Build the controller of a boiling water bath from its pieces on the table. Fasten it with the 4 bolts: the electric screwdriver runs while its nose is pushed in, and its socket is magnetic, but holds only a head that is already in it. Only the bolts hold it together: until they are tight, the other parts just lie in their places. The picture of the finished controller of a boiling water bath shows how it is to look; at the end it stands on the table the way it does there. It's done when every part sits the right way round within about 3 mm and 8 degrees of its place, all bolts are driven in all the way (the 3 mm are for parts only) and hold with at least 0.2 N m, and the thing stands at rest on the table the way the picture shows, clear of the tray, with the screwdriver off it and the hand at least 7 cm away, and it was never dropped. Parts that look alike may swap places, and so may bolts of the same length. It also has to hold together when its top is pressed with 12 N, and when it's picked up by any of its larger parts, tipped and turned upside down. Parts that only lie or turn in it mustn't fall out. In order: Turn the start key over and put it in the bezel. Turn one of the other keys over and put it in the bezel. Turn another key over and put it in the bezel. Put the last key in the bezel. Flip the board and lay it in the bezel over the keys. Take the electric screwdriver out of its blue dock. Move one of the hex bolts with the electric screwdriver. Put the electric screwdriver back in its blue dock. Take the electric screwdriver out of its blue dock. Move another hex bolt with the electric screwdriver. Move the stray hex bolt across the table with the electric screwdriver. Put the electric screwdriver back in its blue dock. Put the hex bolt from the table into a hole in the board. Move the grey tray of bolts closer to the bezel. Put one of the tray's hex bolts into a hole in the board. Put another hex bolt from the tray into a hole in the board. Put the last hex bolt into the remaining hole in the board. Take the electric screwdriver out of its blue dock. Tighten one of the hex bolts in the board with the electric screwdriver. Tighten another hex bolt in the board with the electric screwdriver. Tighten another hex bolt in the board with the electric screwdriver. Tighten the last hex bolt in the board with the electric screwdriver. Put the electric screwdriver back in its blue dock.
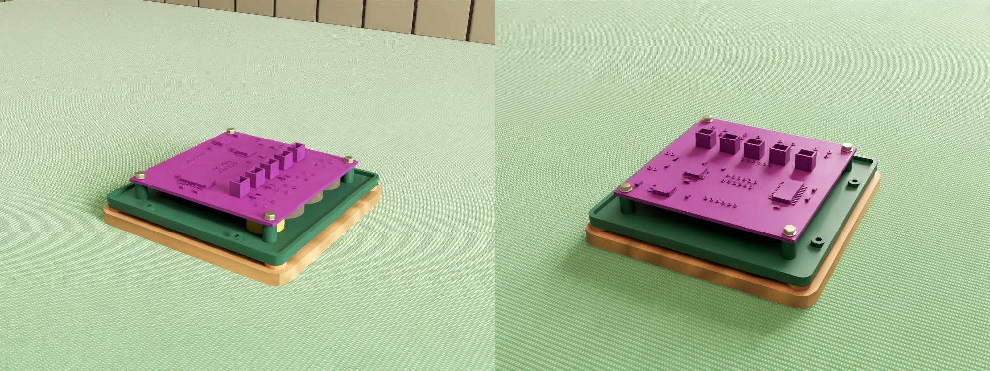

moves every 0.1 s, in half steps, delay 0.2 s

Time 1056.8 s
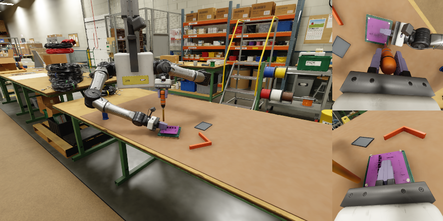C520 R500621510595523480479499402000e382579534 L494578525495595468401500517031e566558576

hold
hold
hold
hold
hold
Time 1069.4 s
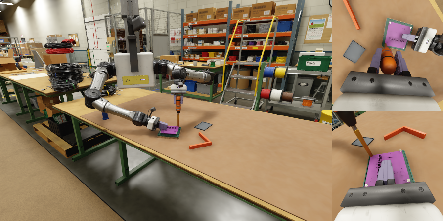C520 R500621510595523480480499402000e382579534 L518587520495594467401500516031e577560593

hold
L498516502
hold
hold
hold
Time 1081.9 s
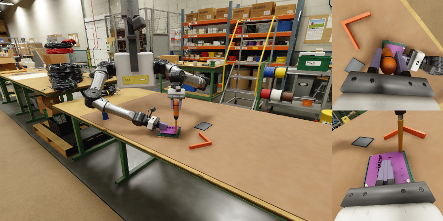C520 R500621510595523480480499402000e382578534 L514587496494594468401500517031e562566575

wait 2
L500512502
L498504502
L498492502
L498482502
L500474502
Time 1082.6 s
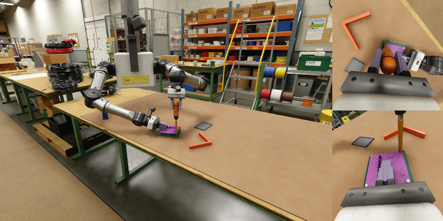C520 R500621510595523480480499402000e382579534 L514586496494594467401500517031e562566575

L500464502
L500472500
R498510502 L498480500
L498490500
hold
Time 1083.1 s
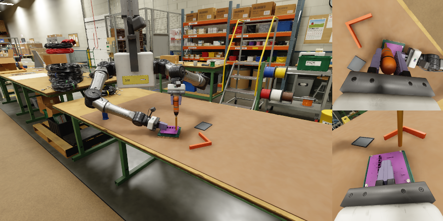C520 R500621510595523480479499402000e382579534 L514579496495594468401500517031e562563573

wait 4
L500498502
L492498503
L469498510
L442498517
L418496524
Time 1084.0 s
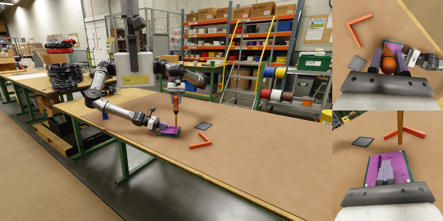C520 R500621510595523480479499402000e382579534 L512578497495594468401500517031e561563572

L411494527
L424494524
L450496516
L475498509
L492500503
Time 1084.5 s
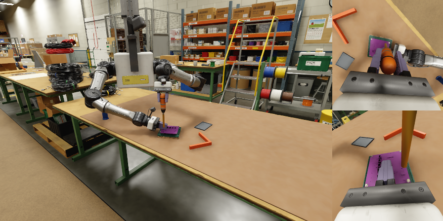C520 R500621510595523480479499402000e382579534 L492577502495594467401500517031e553564566

hold
hold
hold
hold
hold
hold
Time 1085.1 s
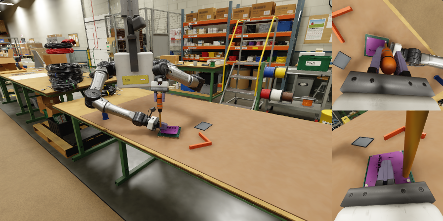C520 R500621510595523480479499402000e382579534 L490577503494594468401500517031e552564565

hold
hold
hold
hold
hold
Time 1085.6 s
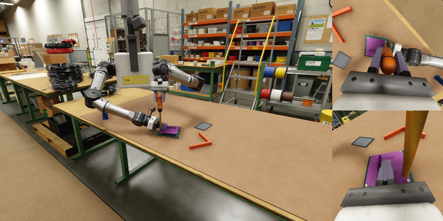C520 R500621510595523480479499402000e382579534 L490577503494594468401500517031e552564565

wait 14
R498508502
hold
hold
L500508498
L497524494
L497530492
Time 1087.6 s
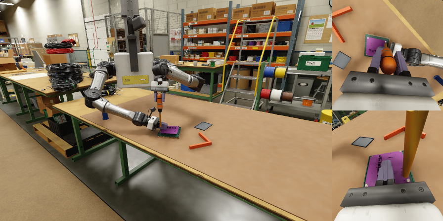C520 R500621510595523480479499402000e382579534 L490578503494594468401500517031e552565565

L497526494
L500516498
hold
L500500500
hold
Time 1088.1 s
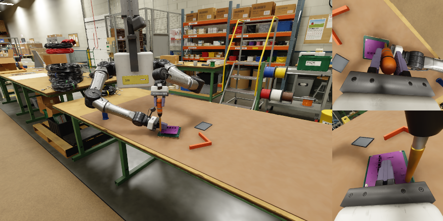C520 R500621510595523480479499402000e382579534 L490584501494594468401500517031e552567566

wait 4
L500504502
L500508502
L500510502
L500512502
L498512502
L498512502
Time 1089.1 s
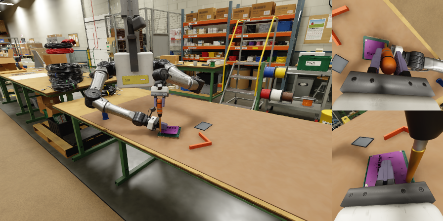C520 R500621510595523480479499402000e382579534 L490585501494594467401500517031e552568566

hold
L500512502
L500514502
L500512504502500500500
L500512504
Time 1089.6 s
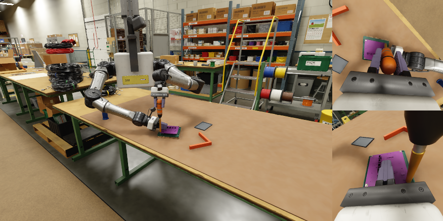C520 R500621510595523480480499402000e382579534 L490586501494594467401500517031e552568566

L500514502
L498516502
hold
hold
L500516504
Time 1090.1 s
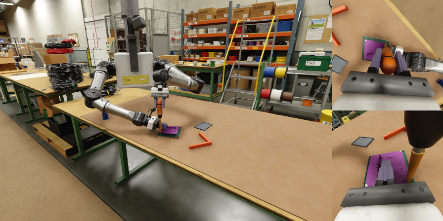C520 R500621510595523480480499402000e382579534 L490586501494594467401500517031e552569566

hold
hold
L498518502
hold
hold
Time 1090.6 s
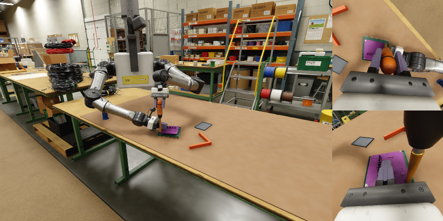C520 R500621510595523480480499402000e382579534 L490586501494594467401499517031e552569566

hold
hold
L499518504
hold
hold
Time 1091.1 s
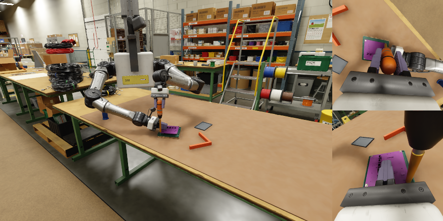C520 R500621510595523480480499402000e382579534 L490586501494594467401500517031e552569566

L500518504
hold
hold
L498518502
hold
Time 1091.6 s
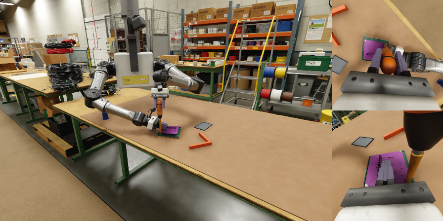C520 R500621510595523480480499402000e382579534 L490587501494594467401499517031e552569567

L499518504
hold
hold
hold
hold
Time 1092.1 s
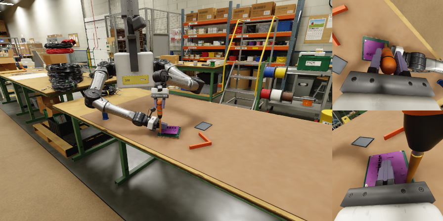C520 R500621510595523480480499402000e382579534 L490587501494594467401500517031e552569567

L499518504
hold
hold
hold
hold
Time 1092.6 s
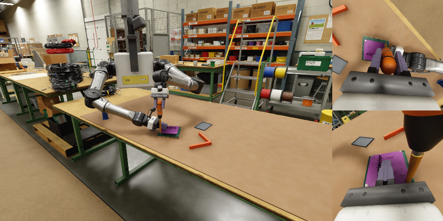C520 R500621510595523480480499402000e382579534 L490587501494594467401500517031e552569567

hold
Le508486501
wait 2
L499516504
L499510504
L500500504
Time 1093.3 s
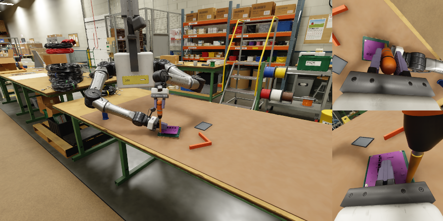C520 R500621510595523480480499402000e382579534 L490587501494594467401500517031e553566566

L500486502
L500478502
L498468502
L498468502
L498478502
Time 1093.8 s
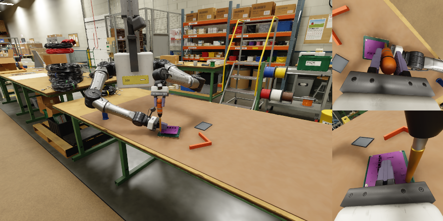C520 R500621510595523480479499402000e382579534 L490581501494594468401500517031e553564565

L500486502
L500494500
hold
hold
hold
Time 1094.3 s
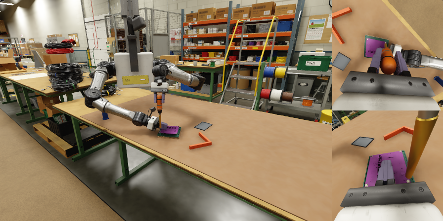C520 R500621510595523480479499402000e382579534 L490579501494594468401500517031e552562565

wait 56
L506496499
L526492497
L549488492
L569484489
L580474492
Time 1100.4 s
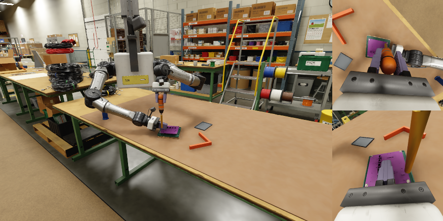C520 R500621510595523480479499402000e382579534 L495578500494595468401500517031e555561567

L581456502
L576436515
L566420528
L555420534
L540434529
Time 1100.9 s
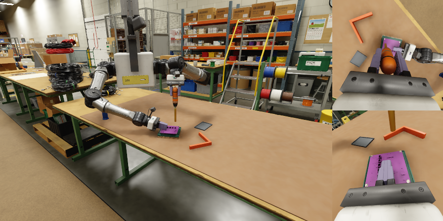C520 R500621510595523480479499402000e382578534 L518561503494594468401500517031e565554575

L525456519e516468516
L509482509
hold
hold
L500498500
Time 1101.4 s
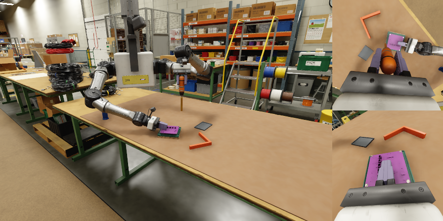C520 R500621510595523480479499402000e382579534 L522554507495595468401500517031e569548579

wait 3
R498502502
R496496502
R498484502
R500472500
R502462500
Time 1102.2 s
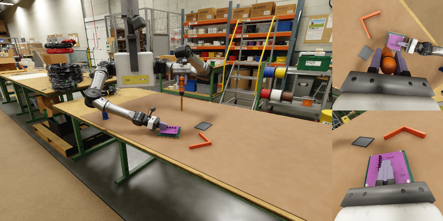C520 R500620511595524480479499402000e382575533 L522554507494595468401500517031e569548579

R502460500
R500474500
hold
hold
hold
